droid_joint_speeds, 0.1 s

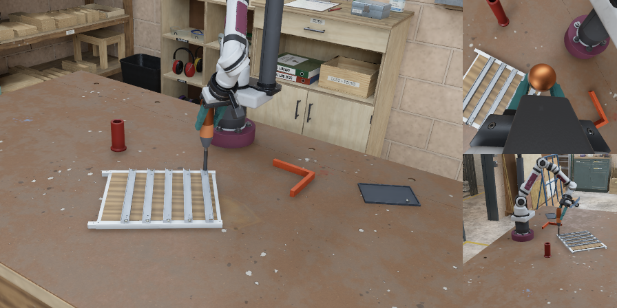R joints -31 26 109 -41 87 133, 261 83 160, -26 -45 -86, -87 50 1, 37. Camera 1260 739 690, -77 -44 -46, -52 85 6

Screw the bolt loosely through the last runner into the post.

[-0.02, 0.01, -0.04, 0.00, 0.04, 0.00, 1.00]
